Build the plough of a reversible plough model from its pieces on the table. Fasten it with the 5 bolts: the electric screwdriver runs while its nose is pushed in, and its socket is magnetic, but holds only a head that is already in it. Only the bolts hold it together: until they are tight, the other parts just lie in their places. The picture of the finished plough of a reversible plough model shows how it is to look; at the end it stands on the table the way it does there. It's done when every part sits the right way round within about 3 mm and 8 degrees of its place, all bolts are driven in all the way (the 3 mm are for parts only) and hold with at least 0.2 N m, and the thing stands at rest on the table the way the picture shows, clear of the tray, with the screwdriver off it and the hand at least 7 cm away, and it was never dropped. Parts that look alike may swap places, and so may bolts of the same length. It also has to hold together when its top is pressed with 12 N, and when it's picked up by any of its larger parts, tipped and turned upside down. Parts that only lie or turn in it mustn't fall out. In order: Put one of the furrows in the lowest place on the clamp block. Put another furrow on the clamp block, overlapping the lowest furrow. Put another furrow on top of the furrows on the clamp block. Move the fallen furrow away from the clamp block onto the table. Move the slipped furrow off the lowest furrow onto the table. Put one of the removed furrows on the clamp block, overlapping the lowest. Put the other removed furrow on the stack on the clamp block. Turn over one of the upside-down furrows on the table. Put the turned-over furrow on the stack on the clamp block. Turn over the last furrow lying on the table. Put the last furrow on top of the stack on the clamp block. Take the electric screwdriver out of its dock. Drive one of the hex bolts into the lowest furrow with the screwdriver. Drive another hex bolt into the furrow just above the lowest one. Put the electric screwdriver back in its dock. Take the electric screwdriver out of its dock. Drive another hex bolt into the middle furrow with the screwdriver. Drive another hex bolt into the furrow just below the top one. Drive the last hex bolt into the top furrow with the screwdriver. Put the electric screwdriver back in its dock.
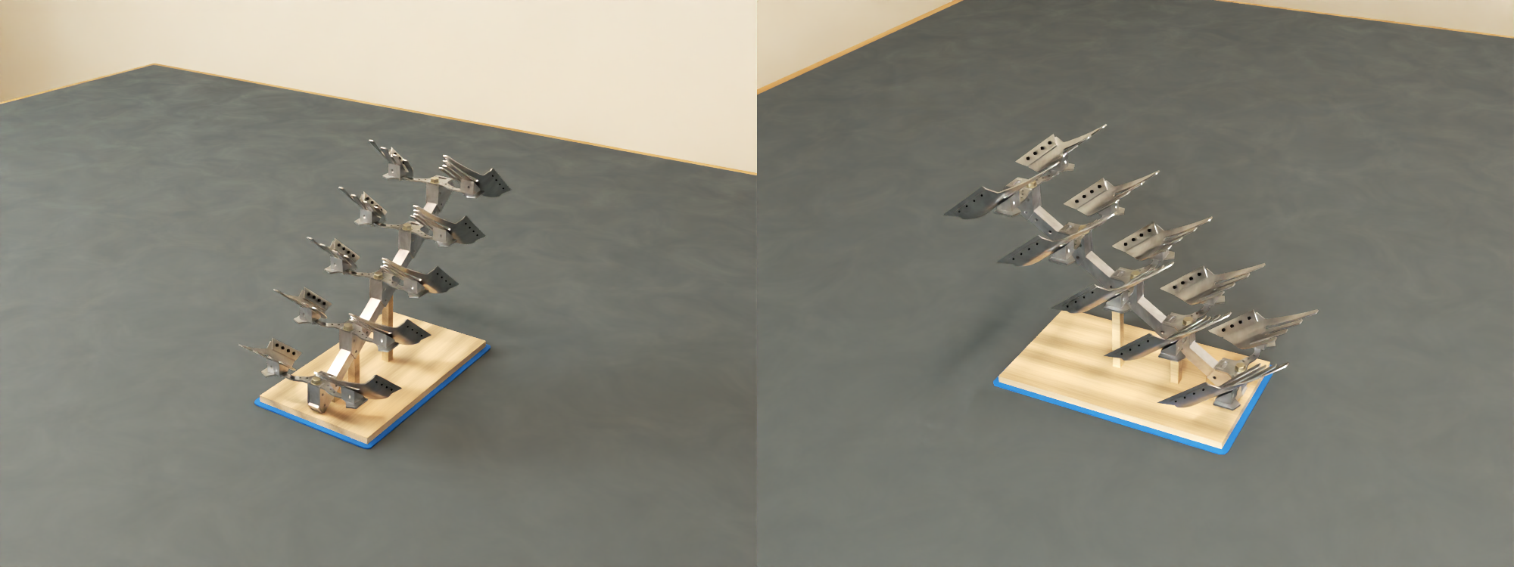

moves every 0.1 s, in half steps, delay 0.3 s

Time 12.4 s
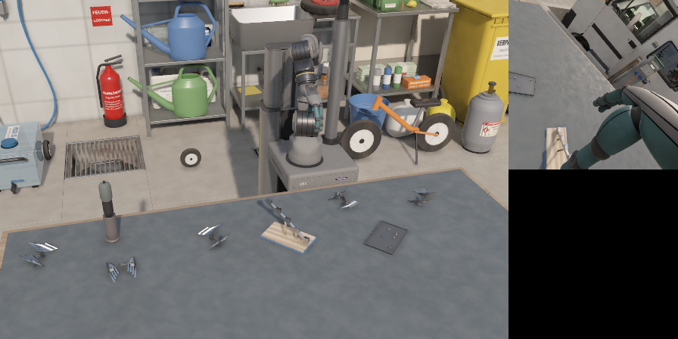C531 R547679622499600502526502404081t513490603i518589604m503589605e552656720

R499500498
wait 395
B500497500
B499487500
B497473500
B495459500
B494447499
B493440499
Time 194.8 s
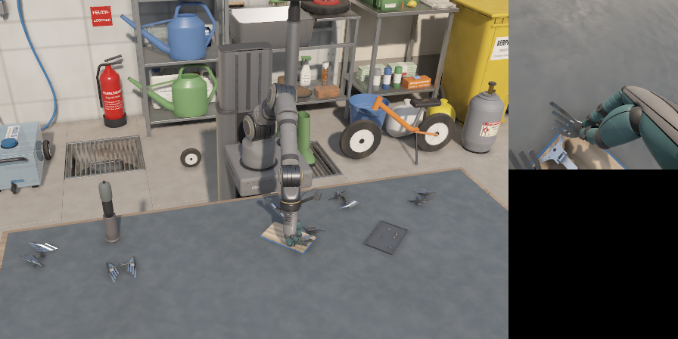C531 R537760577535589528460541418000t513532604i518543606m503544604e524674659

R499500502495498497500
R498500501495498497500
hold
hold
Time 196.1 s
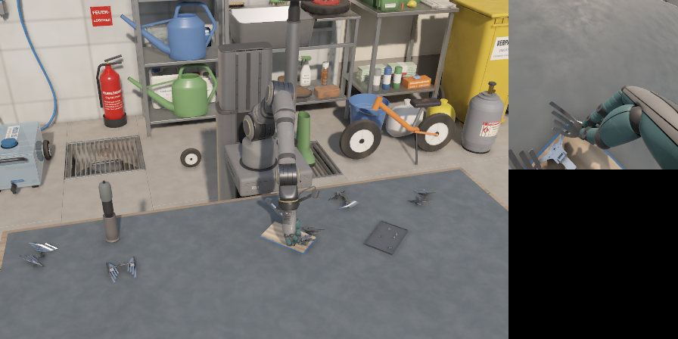C531 R537760577536590525464538415000t513532604i517543605m503544604e523672660

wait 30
Rm500497499
hold
hold
hold
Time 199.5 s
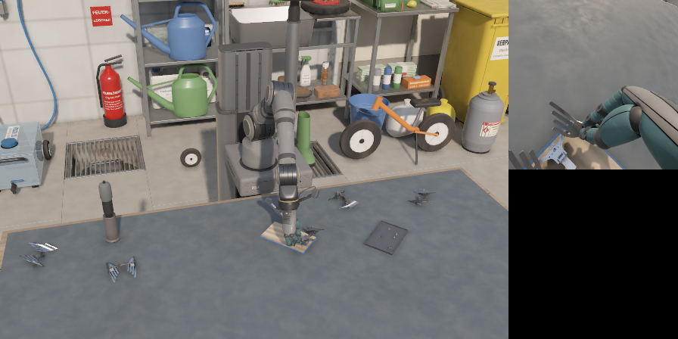C531 R537760577536590525464538415000t513532604i518543606m503544604e523672660

hold
hold
hold
hold
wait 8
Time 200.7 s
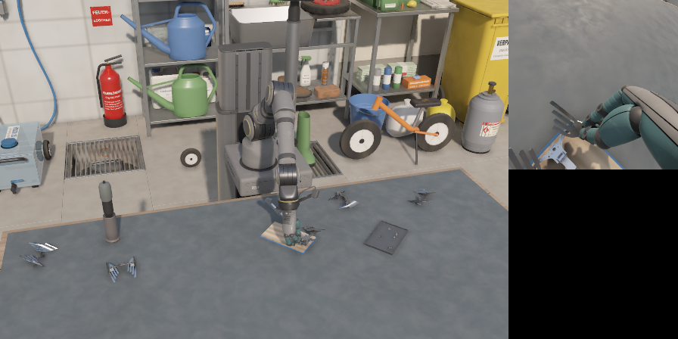C531 R537760577536590525464538415000t513532604i518543606m503543604e523672660

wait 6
R498500501499500498500
R498500501499500496500
R498502501498502494500
R500502500498502494500
R500502500496502495500
Rm501497498
R500500500497500497500t501512496
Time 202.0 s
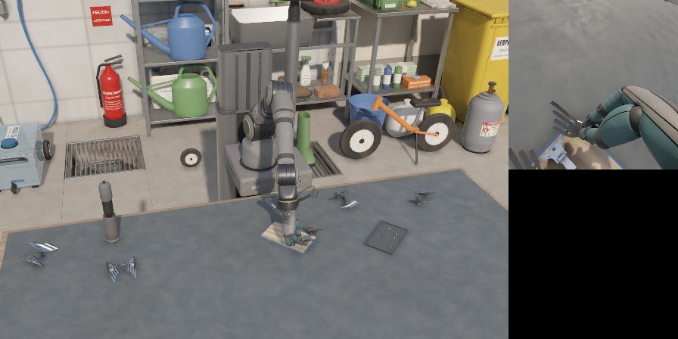C531 R537760577538589524464538415000t513532604i518543606m503543604e522672660

R499500498499500496500
R499500498498500494500
hold
R500502500496500495500
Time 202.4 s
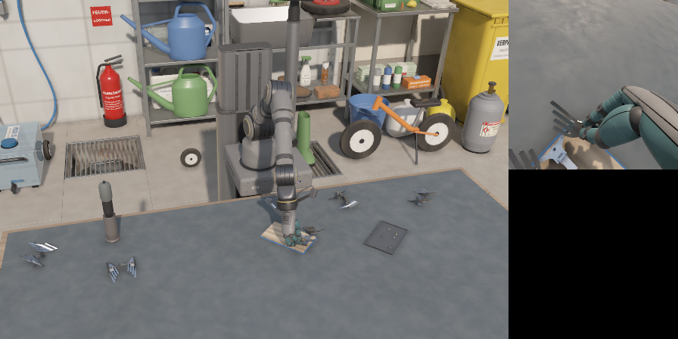C531 R537760577540589523464538415000t513532604i518543606m503544604e521672660

R500502500496500495500
R498502501496500493500t502512496
R498502501495500491500
R498500501493500491500
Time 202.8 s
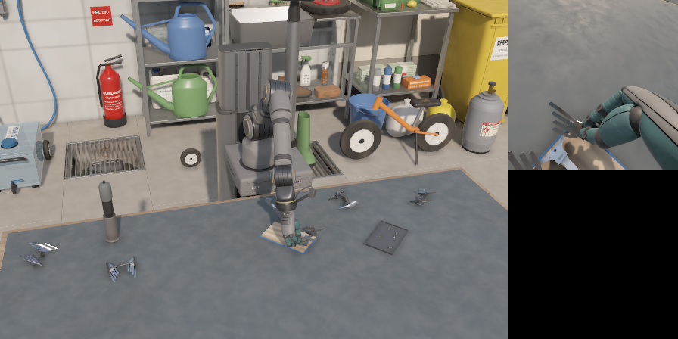C531 R537760577542588522465538414000t512532604i518543606m504544604e520672660

R498500501496500493500
R499500502496500495500
Ri499495498
hold
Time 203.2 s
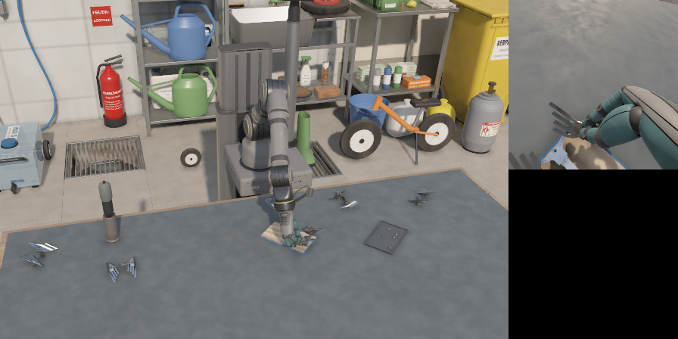C531 R537761577546587519467537413000t513532604i518543606m504544604e518671660

R500500500
hold
hold
hold
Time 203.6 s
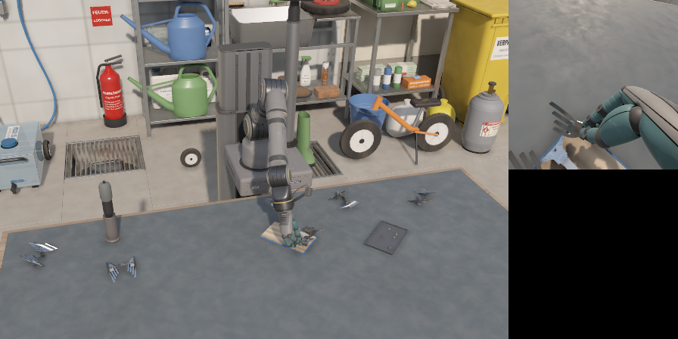C531 R537761577548586518468536413000t513532604i517543606m504544604e517670661

hold
hold
hold
hold
hold
hold
hold
hold
hold
hold
Rm500497499
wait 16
Ri500495498
hold
hold
Ri500496498
hold
hold
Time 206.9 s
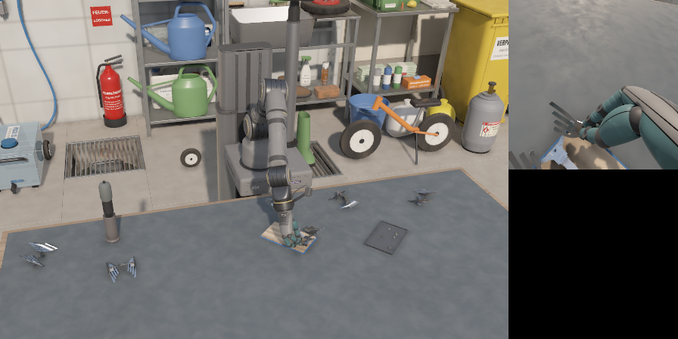C531 R537761577548586518468536413000t513532604i518543606m503544604e517671661

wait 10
Rt503512496
Ri499496498
hold
hold
hold
hold
hold
hold
hold
hold
hold
Rt501506498i500498499m500498499
Rt499500500i500501500m500499500
Rt500499500m500501500
Rt500499500i500502501m500502500
Rt501498500i500503501m500503500
Rt501498500i500504501m500504500
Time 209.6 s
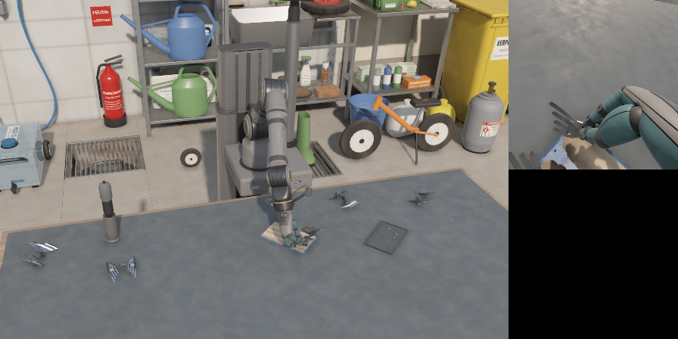C531 R537761577548586518468536413000t513531605i518543606m503544604e517671661

Rt500493499i500514500m500508500
Rt500495500i500511500m500507501
Rt500497500i500508499
Ri500502499
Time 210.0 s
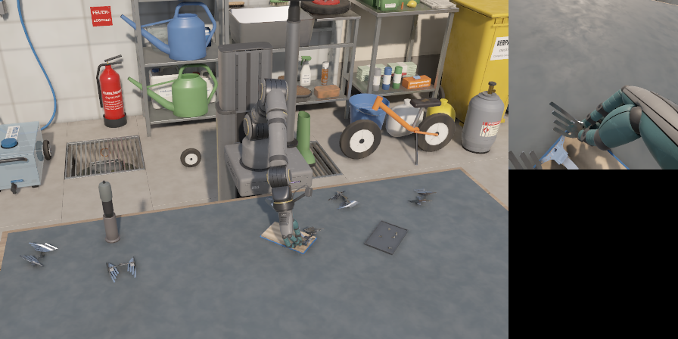C531 R537761577548586518468536413004t513529605i518545606m503547604e517671661

hold
hold
hold
hold
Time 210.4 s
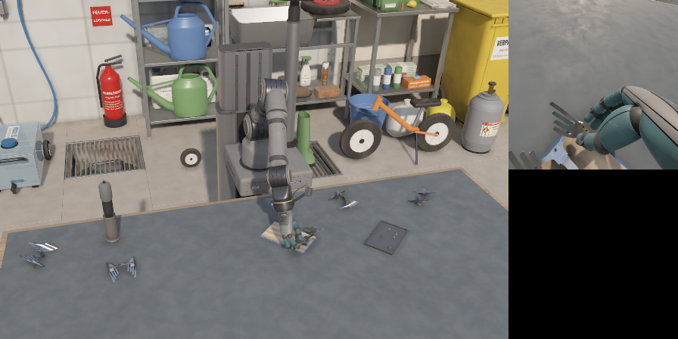C531 R537761577548586518468536413017t513524605i518554606m503554605e517671661

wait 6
R498496499
R495490497
R489480497
R482468495
R478460494
R479462491
R484470494
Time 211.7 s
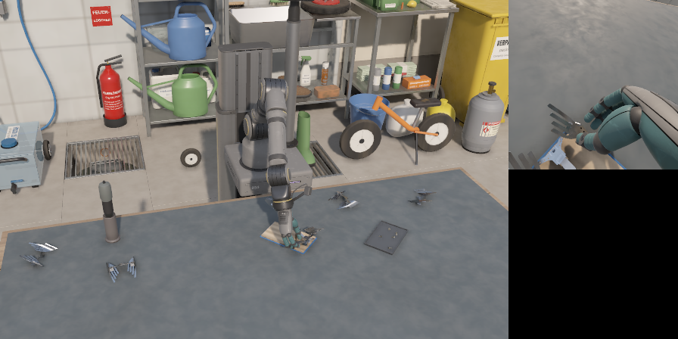C531 R536759577548586518468536413017t513524605i518554606m503554605e517670661

hold
hold
R498496499
hold
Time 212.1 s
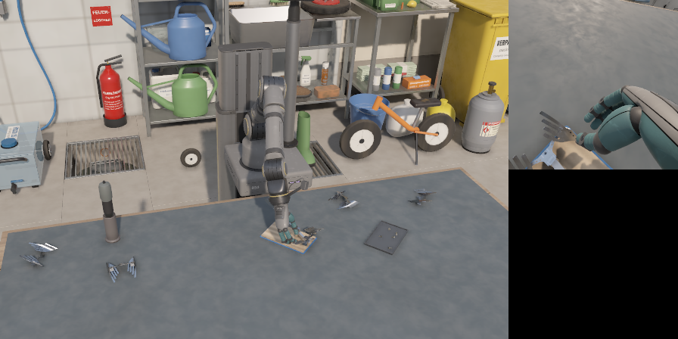C531 R534754576548586518468536413017t513524605i518554606m503554605e516669662

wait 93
R498498501
R498488501
R498474499
R499454498
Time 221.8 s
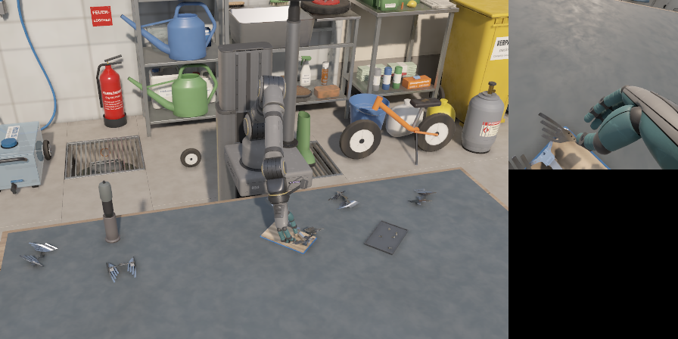C531 R533753575548586518468536413017t513524605i518554606m503554605e516669663

R502436499
R511422503501498502500
R524420510501498504500
R541430522502498506500
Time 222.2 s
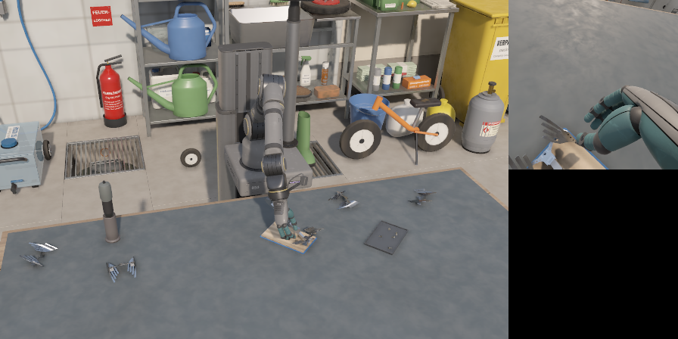C531 R533749575548586518468536413017t513524605i518554606m503554605e515668664

R560448535502498508500
R578468551503498512500
R592484562506496513500
R600494568506496513500
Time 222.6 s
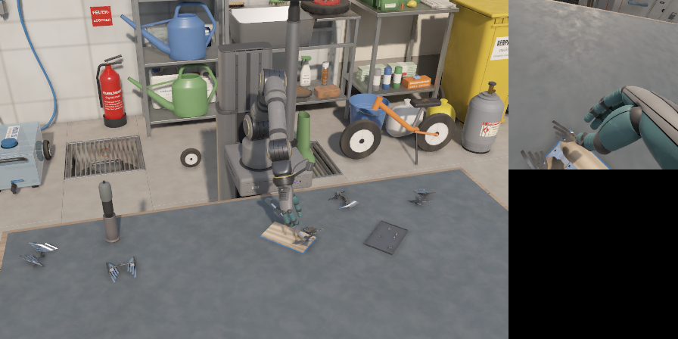C531 R537737577546587519467536413017t513524605i518554606m503554605e516665668

R602496569504496513500
R602498569504496513500
R602498567504496513500
R604500567504496513500
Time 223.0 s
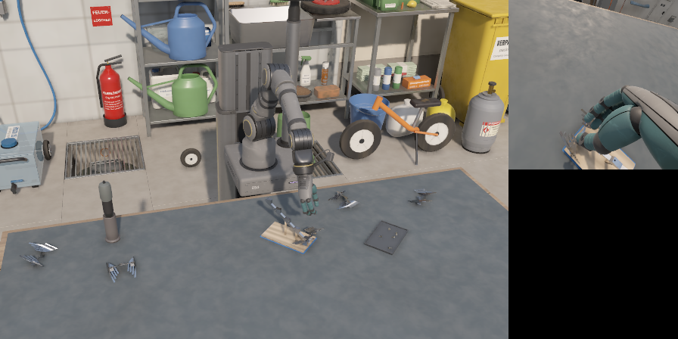C531 R551734587539589522467536413017t513524605i518554606m503554605e520662675

R604500567504496513500
R604502567504496513500
R602500569506496513500
R602500569506496513500
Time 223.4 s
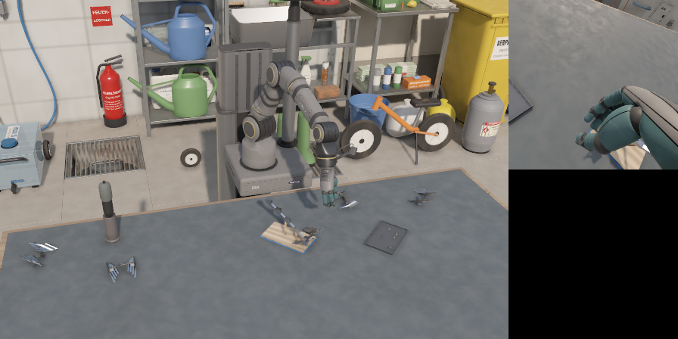C531 R567734598532592524466535413017t513524605i518554606m503554605e524662679

R602498567504494513500
R604498567504494513500e558524509
R606498566504494513500
R604498567504496513500
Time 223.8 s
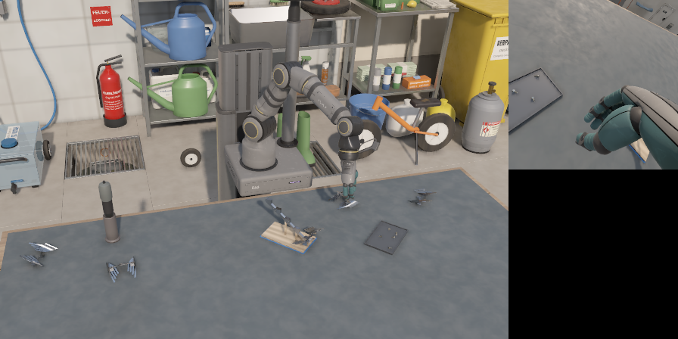C531 R583734609525593527465534413017t513524605i518554606m503554605e530663681

R600500568504496513500
R590500562503496512500
R575500554503498512500
R557500540504498507500
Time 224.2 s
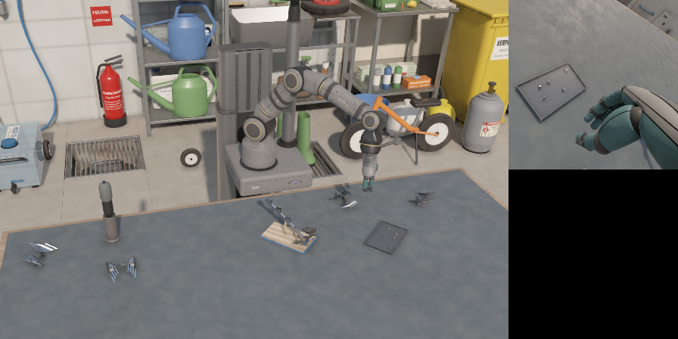C531 R599734619516594529465533412017t513524605i518554606m503554605e539667682

R539500527
R520498513
R510498506
R502498501500500500500
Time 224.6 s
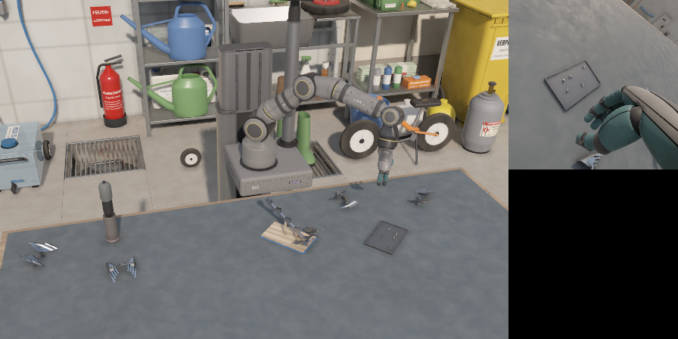C531 R611734628510595531464532413017t513524605i518554606m503554605e548674682

hold
hold
hold
hold
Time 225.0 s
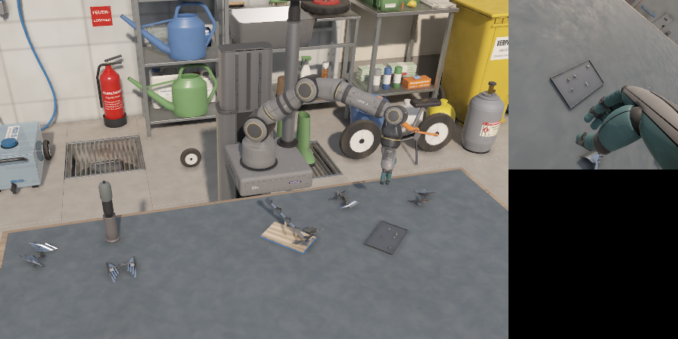C531 R613734629510594531464533413017t513524605i518554606m503554605e550675682

B500502500
B500512500
B500527500
B500543500
B500553500
B500555500
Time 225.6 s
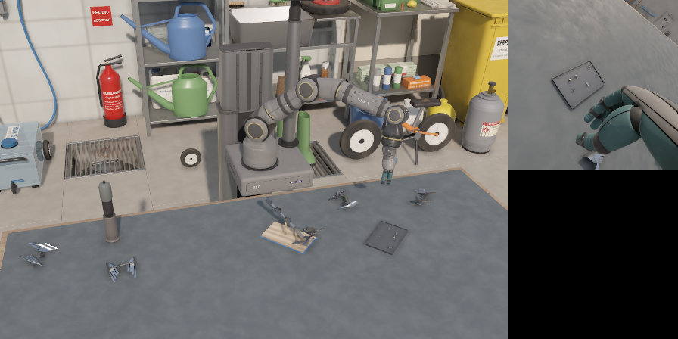C531 R615734630510594531464533413017t513524605i518554606m503554605e552675683

B500550500
B500539500
B500524500
hold
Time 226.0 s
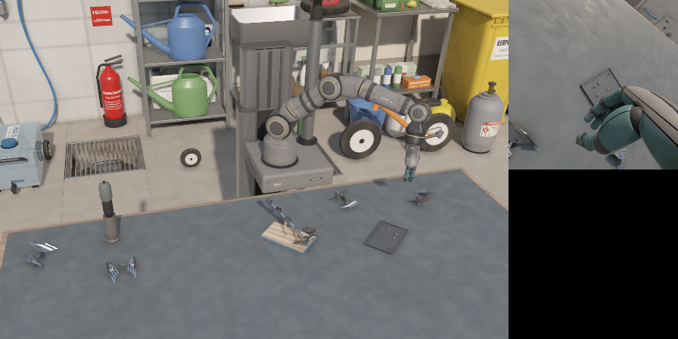C531 R637734635510594531464533413017t513524605i518554606m503554605e571675688

hold
hold
hold
hold
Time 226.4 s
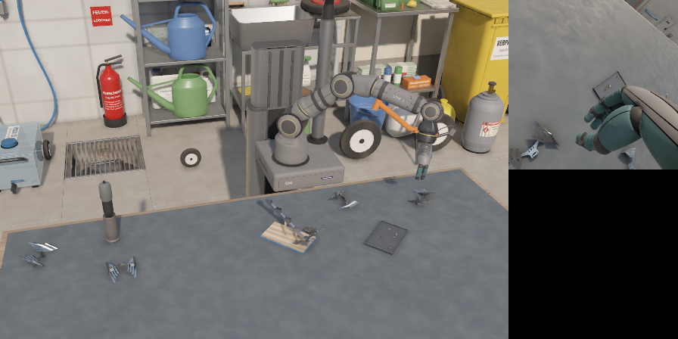C531 R644734637510594531464533413017t513524605i518554606m503554605e581675691

hold
hold
hold
hold
hold
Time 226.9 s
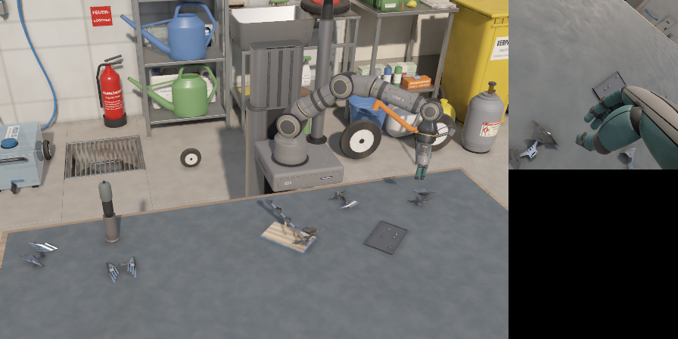C531 R644734637510594531464533413017t513524605i518554606m503554605e581675691

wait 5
R498508501
R498522501
R500544500
R500564500
R499580498
R498584499
R498574499
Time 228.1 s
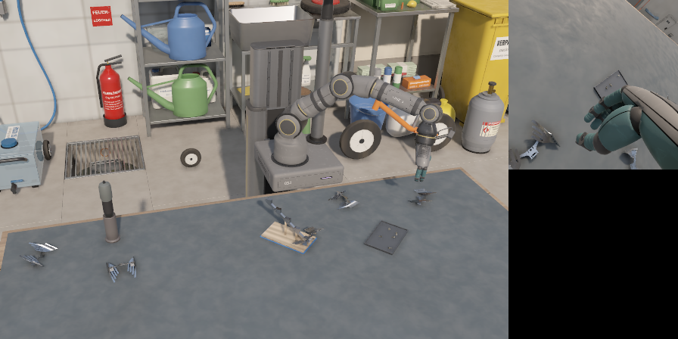C531 R644737638510594531464533413017t513524605i518554606m503554605e581676691

R498556499
R499532498
hold
hold
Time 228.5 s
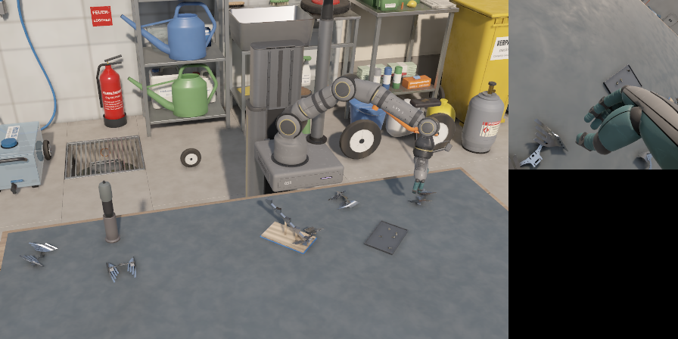C531 R644750637510594531464533413017t513524605i518554606m503554605e583678690

R498500501
hold
hold
hold
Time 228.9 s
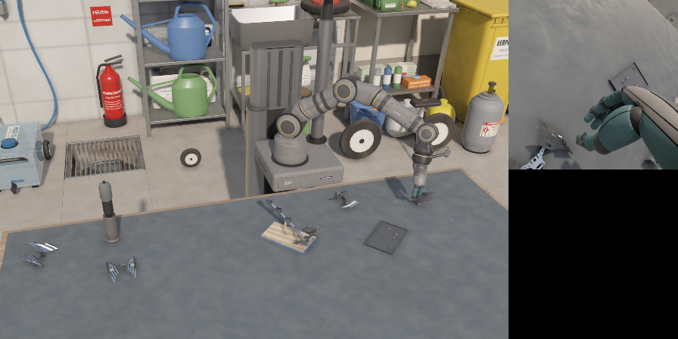C531 R645754637510594531464533413017t513524605i518554606m503554605e584679690

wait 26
R501504502
R502510506
R505522511
R506532515
R507540517
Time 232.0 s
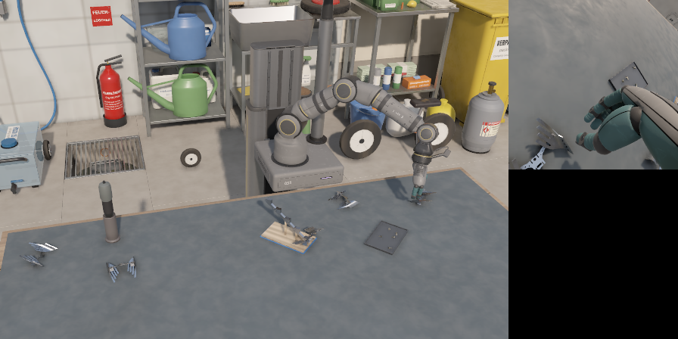C531 R645754638510594531464533413017t513524605i518554606m503554605e584679690

R505542517
R504540515
R504534513
R501526510
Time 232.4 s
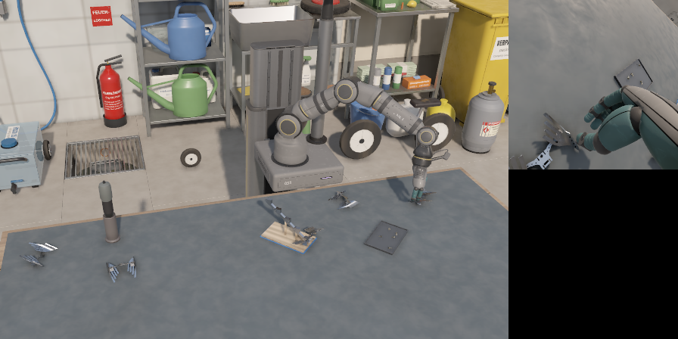C531 R646758640510594531464533413017t513524605i518554606m503554605e585680691

R500518506
R499510502
hold
hold
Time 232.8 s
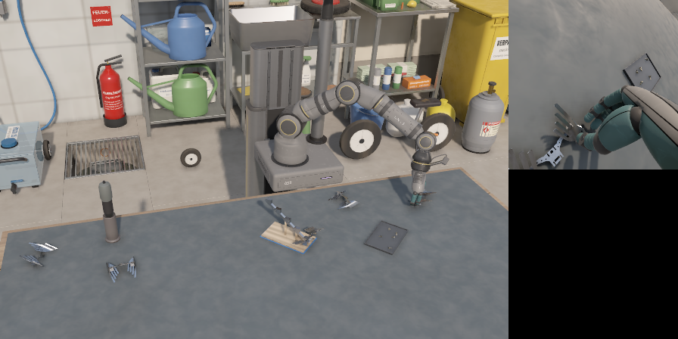C531 R646764642510594531464533413017t513524605i518554606m503554605e587681691

hold
hold
hold
hold
Rt500504500i500496500m500497500
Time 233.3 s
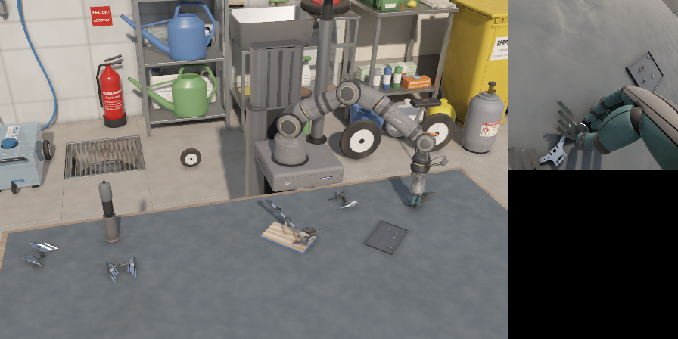C531 R646766642510594531464533413017t513524605i518554606m503554605e587682691

Rt500506500i500494500m500495500
Rt500506500i500494500m500495500
Rt500505500i500494500m500495500
Ri500494500m500495500
Rt499500500i500494500m500495500
Rt500501500
Rt500506498i500497498m500499499
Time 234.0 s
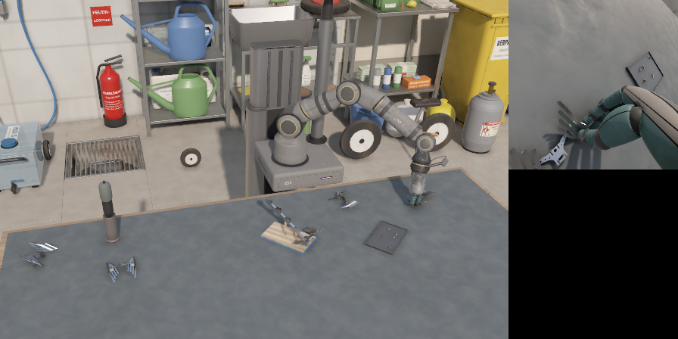C531 R646766642510594531464533413006t513530605i518548606m503548605e587682691

Rt501511496i499495497
Rt501513495i499495497m500499498
Rt501511496i499494497m501497498
Ri500493497
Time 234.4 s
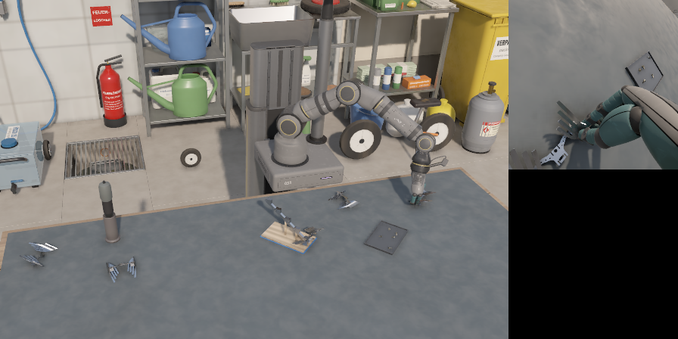C531 R646766642510594531464533413001t513531605i518543606m503545606e587682691

Rt501509497
hold
hold
hold
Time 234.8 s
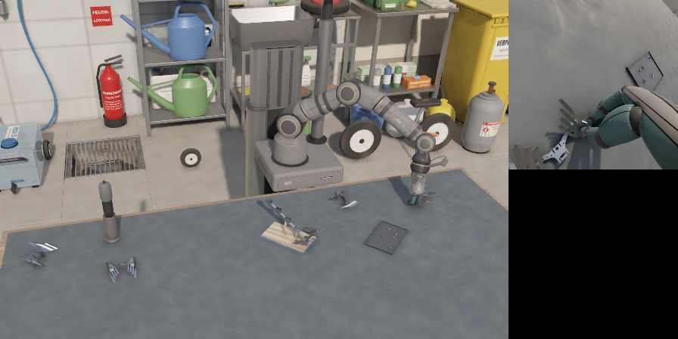C531 R646766642510594531464533413000t513534604i517544605m504546605e587682691

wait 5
R499496498
R499490498
R498480499
R498464499t502510497
R498444501
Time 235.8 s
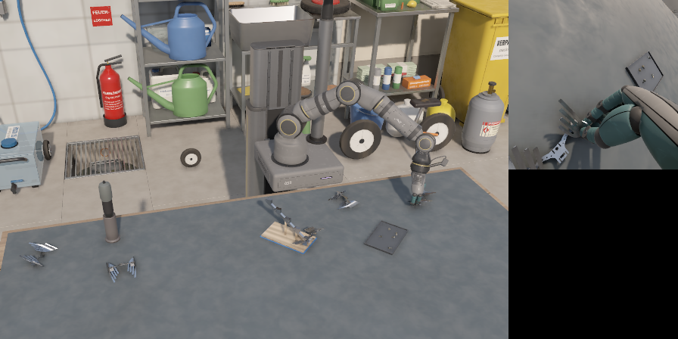C531 R646766642510594531464533413000t513533604i518544605m504546605e587682691

R500422500
R501404502
R501388502
R498378501
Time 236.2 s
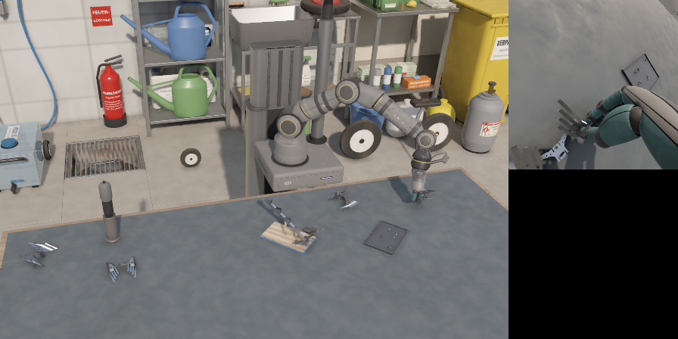C531 R646761642510594531464533413000t514533604i518544605m504545605e586680692

R496374499
R486378495
R472394487
R452414476499500498500
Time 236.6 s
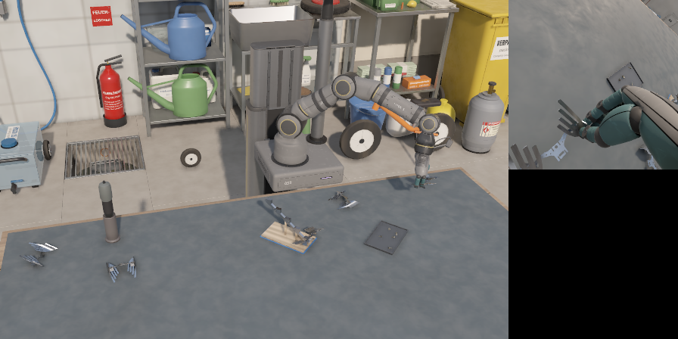C531 R647745643510595531464533412000t514533604i518544605m504545605e583676693

R429442462499500496500
R407464449498500494500
R392482441496500495500
R385492438496500495500
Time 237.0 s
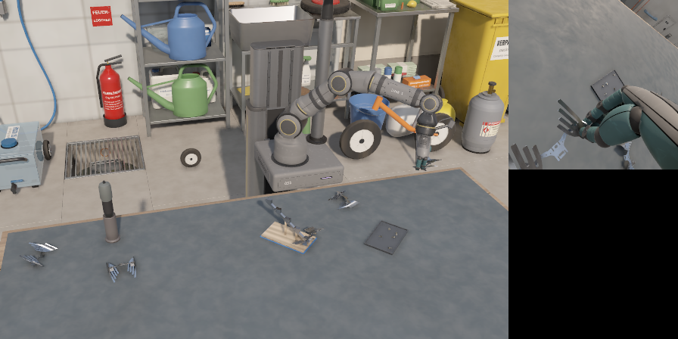C531 R643728641510595531464533412000t514533604i518544605m504545605e579672693

R380496440496500495500
R376498441496502493500
R375498437496502493500
R376498435496500493500
